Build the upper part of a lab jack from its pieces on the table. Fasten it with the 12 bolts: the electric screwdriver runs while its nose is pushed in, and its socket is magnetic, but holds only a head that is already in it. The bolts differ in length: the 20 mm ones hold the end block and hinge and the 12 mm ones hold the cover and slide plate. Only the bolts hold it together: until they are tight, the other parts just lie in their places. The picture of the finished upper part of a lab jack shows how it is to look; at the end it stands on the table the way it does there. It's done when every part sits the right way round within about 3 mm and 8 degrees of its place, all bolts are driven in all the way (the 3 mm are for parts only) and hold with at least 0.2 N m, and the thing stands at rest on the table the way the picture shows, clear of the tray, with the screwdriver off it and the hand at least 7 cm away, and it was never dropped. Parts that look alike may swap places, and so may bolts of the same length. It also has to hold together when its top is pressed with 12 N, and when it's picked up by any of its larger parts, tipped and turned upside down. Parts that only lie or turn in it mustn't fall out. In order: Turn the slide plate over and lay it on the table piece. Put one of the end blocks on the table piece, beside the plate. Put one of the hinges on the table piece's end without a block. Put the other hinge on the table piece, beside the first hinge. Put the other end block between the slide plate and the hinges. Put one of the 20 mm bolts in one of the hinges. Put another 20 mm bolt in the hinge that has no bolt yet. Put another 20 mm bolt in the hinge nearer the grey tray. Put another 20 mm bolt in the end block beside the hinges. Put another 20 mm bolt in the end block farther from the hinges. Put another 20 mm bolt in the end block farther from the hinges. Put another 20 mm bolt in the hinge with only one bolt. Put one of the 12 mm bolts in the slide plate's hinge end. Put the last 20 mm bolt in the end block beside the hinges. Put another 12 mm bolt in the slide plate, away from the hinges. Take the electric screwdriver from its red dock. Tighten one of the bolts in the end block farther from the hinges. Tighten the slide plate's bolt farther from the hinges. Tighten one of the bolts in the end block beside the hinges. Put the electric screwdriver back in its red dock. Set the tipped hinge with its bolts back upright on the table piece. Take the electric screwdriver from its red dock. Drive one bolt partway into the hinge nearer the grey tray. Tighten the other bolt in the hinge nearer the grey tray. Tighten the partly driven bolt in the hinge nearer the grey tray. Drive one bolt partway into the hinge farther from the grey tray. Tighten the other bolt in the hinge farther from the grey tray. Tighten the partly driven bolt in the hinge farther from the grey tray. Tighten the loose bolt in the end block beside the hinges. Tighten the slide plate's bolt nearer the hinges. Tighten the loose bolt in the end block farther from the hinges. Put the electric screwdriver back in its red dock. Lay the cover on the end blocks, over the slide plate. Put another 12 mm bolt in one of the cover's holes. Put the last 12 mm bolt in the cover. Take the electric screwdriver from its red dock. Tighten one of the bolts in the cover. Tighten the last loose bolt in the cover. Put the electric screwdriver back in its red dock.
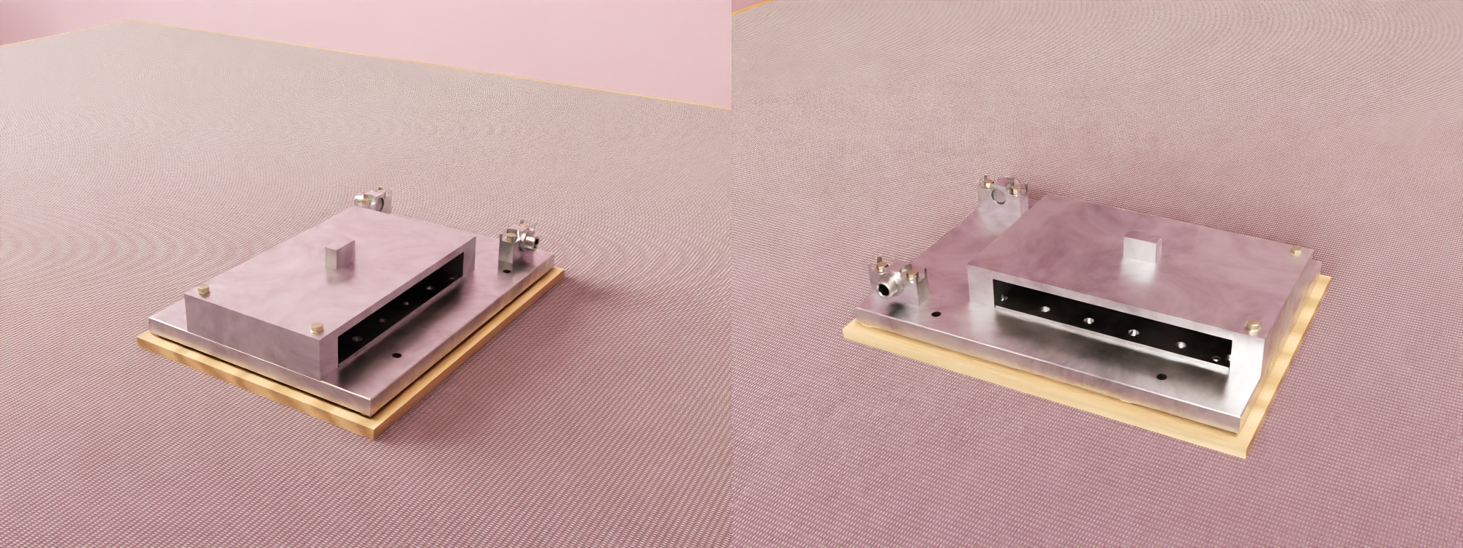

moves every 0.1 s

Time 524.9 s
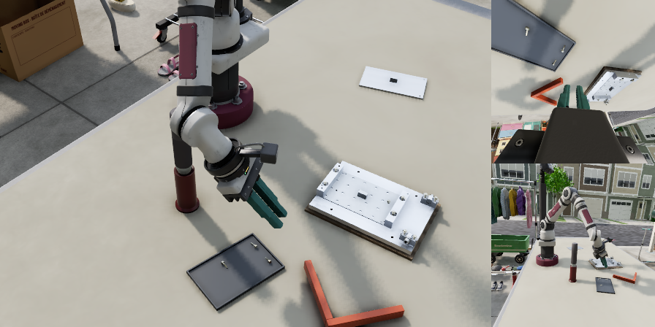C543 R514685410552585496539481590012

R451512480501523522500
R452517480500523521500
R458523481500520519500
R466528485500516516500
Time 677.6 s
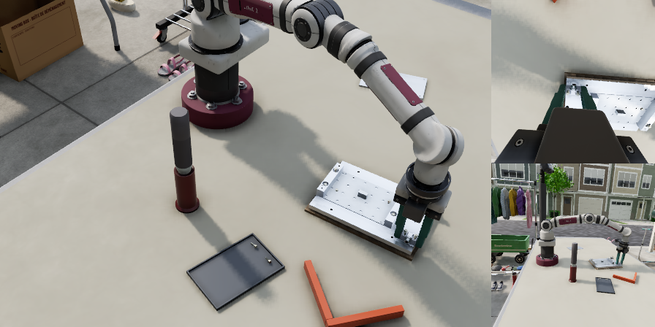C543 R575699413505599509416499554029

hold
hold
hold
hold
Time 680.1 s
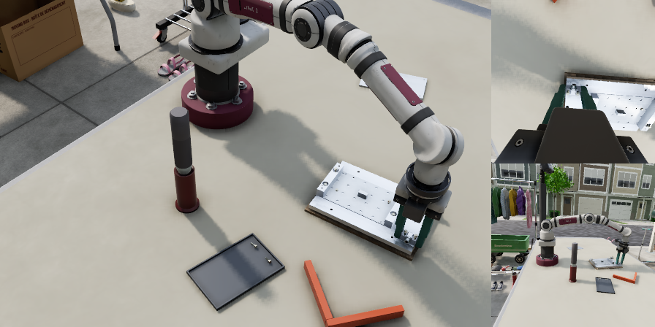C543 R575699413505599509416499554029

R500501500500500500510
hold
hold
R499499499
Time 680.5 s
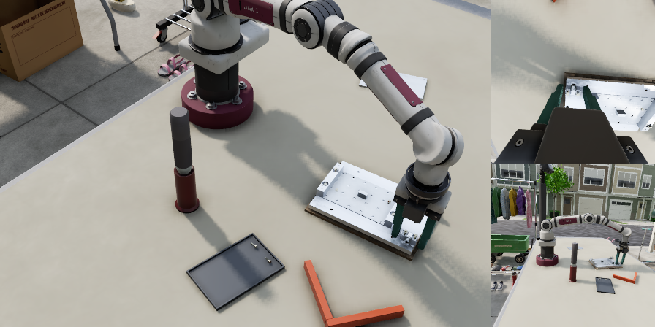C543 R575699413505599509416499554039

R499492499
R500483500
R500472500
R500463500500500500513
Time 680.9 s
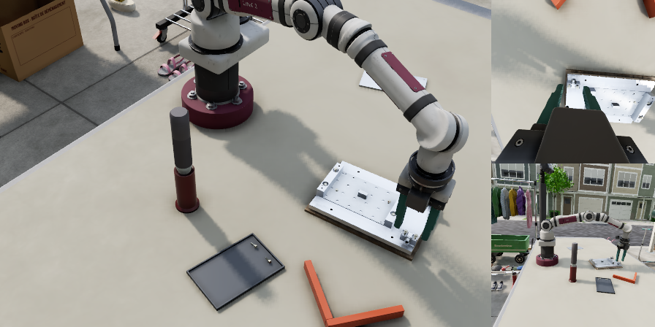C543 R575690413506599509416500554039

R498454501
R497448502500499501500
R493446502500497501500
R488448503499495500500
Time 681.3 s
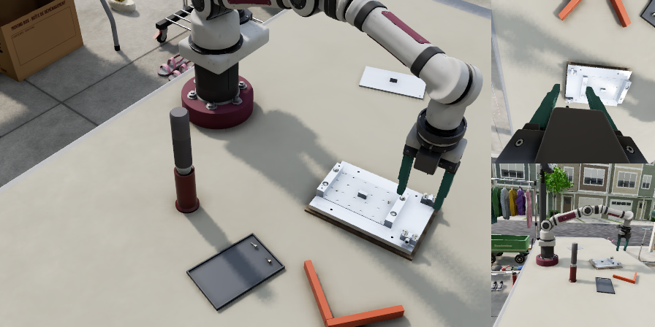C543 R574672413505600508415500552052

R479452505499492500500
R472456507499489501500
R464461509498486501500
R459467510497484501500
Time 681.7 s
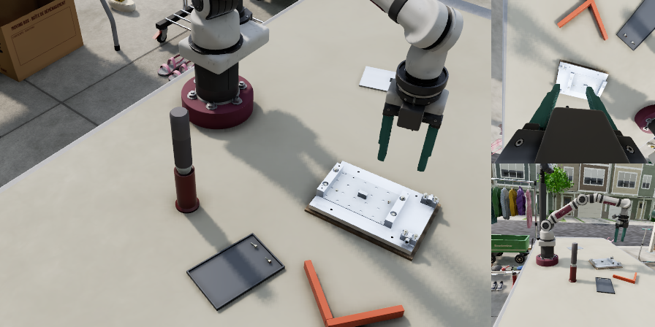C543 R563653416505600506408502539052

R456472512497483501500
R454475512498483501500
R451478511498483501500
R450480511497483501500
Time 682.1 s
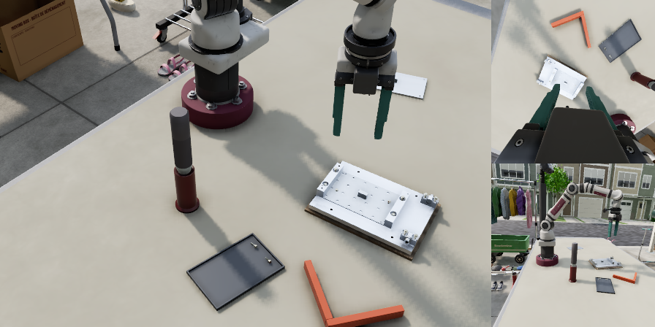C543 R542641420505600501401505513052

R449482512497483502500
R449484512498483502500
R448486512498483502500
R448488513497483501500
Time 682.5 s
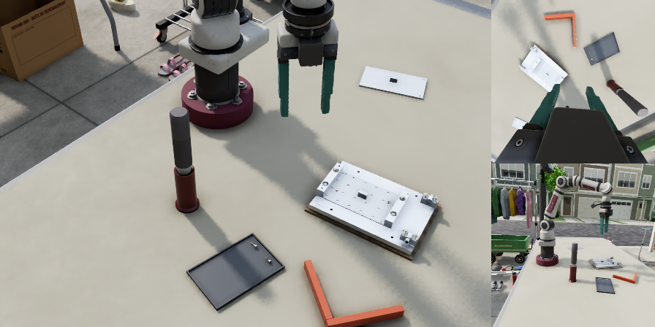C543 R520634425505600497401505488052

R448490513497482501500
R448491513497482502500
R448493513497482502500
R447497513497482502500
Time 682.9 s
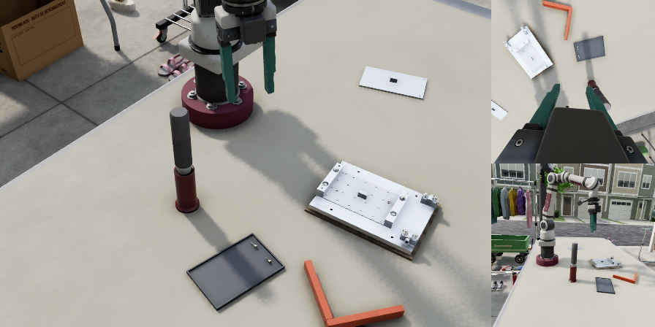C543 R499631430507599492407504463052

R447501513497481502500
R448507512497481502500
R451515511498482501500
R457521510498484501500
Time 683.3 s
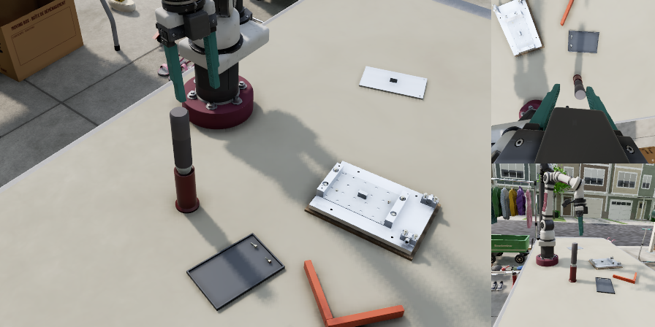C543 R478635435510599490420502440052

R471524508498489502500
R485522505499495502500
R494513502500498502500
hold
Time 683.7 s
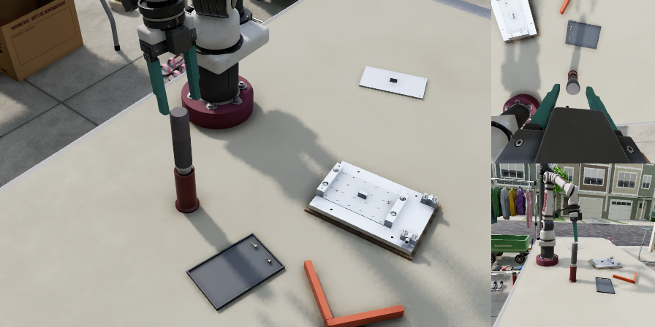C543 R472642436509599489425500434052

hold
hold
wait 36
R500501500
R500510500
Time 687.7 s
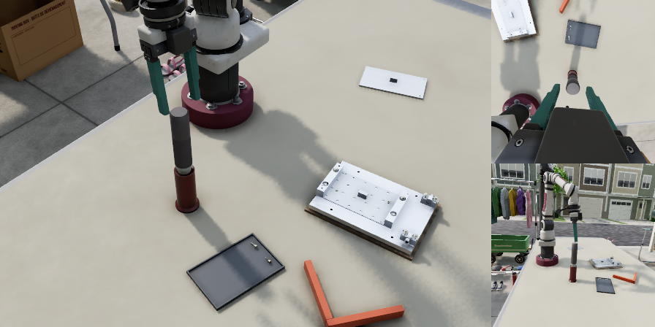C543 R472642436509599489425499434052

R500523500
R499529500
R499530501
R499528501
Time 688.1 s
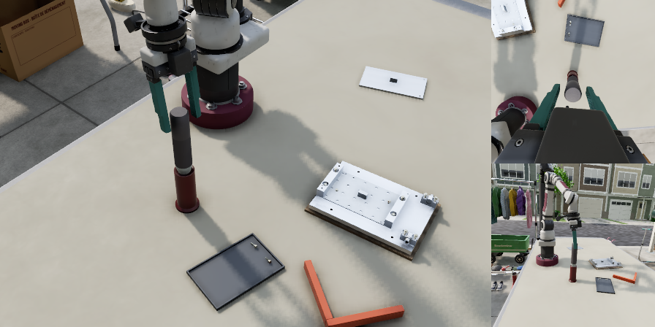C543 R472651436509599490425500434052

R500525501
R500522501
R500520500
R500514500
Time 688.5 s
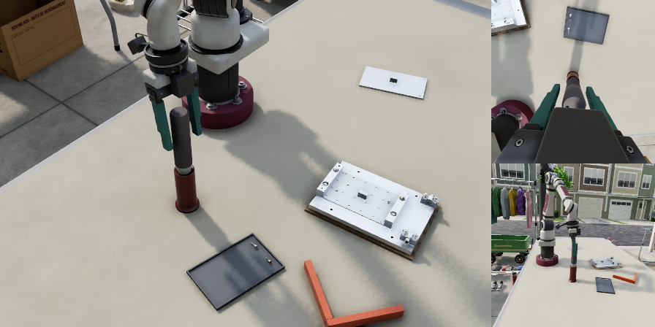C543 R472663437509599489425500434052

hold
hold
R500499500500500500460
R500500500500500500460
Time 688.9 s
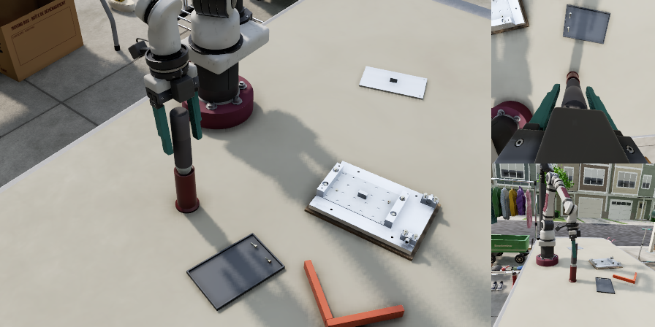C543 R472664437509599489425500434052

R500500500500500500460
R500500500500500500460
R500500500500500500466
hold
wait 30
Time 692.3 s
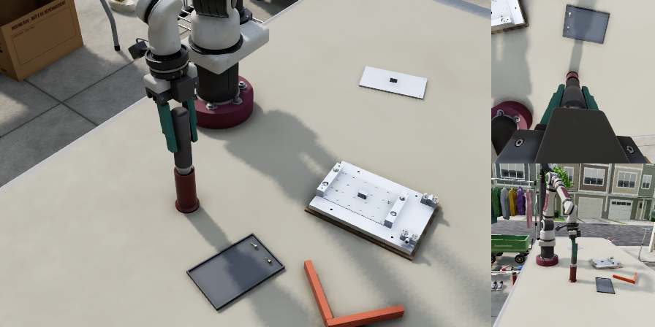C543 R472664437508599489425499434033

R500497500
R501491500
R500480499
R499468499
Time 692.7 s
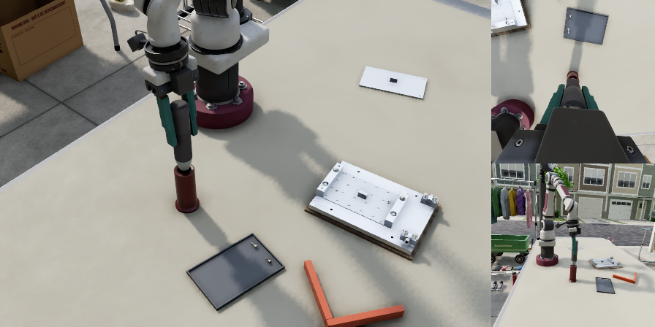C543 R472661437509599489425499434033

R499459499
R500453500
R503450499
R509450498
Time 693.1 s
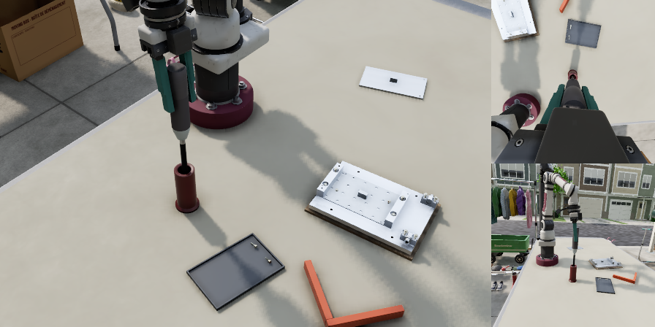C543 R473639437508599489425499434033

R521460495
R535474491
R545487488
R549495487
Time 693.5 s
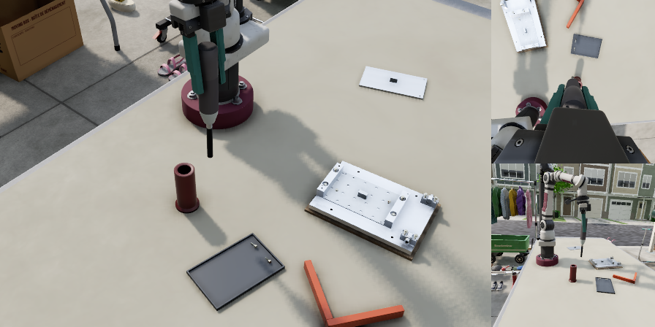C543 R488630433507599490425499434033

R551500486
R553501486
R554502487
R553504488
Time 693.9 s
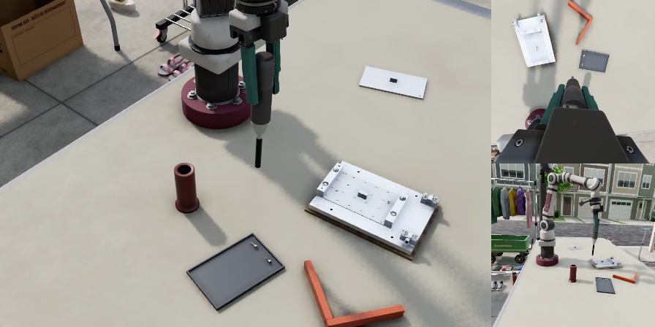C543 R507631428507599490425499434033

R552506489
R552506488
R551506488
R551507489499500498500
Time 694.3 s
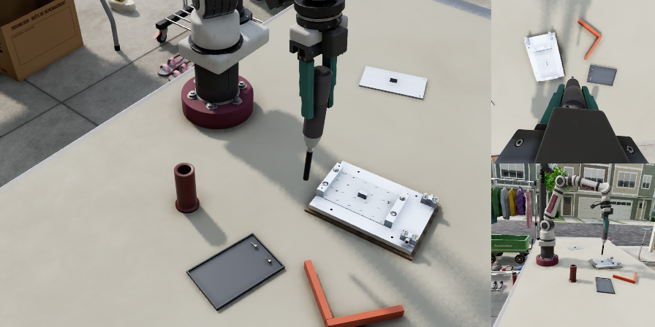C543 R530634423507599490425499434033

R551509490
R551510489
R550512488
R550514489
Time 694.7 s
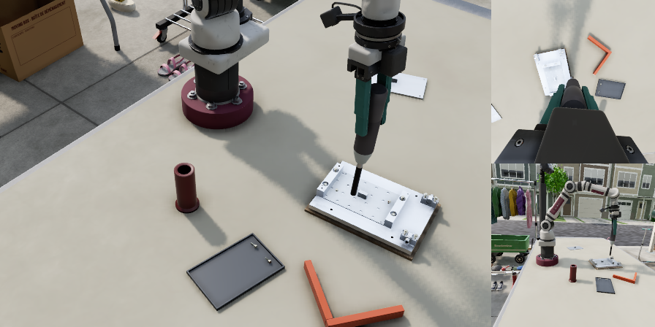C543 R551639419508599490425499434033

R549515489
R549515488
R545517489
R536521492
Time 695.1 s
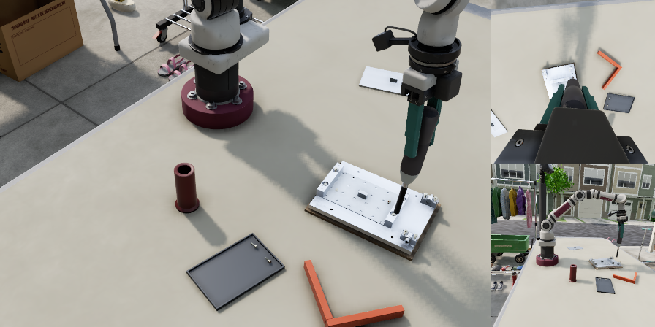C543 R570646415508599490425499434033

R523521494
R511519497
R503513499
hold
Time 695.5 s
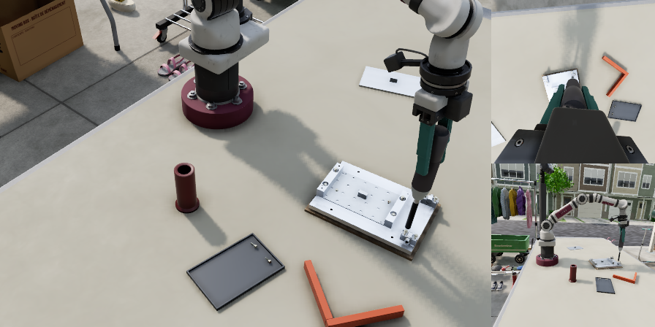C543 R574654414509599489425499434033

R500500500
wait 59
R500500500
R500501500
R499502500
